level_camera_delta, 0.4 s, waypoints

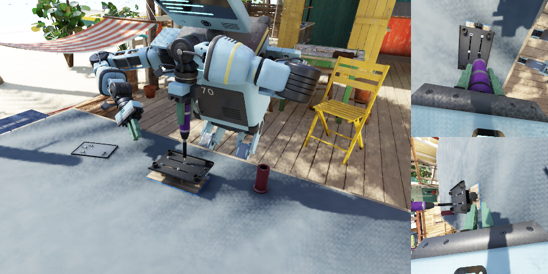R -237 476 884, 41 58 -70, -68 71 19, 11. L -52 346 768, -3 100 2, 47 0 88, 33. Base. Camera 566, 2 47 88, 100 -4 0

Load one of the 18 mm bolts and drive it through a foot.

R473507500542544468500 L500501500500500500467 B500500500
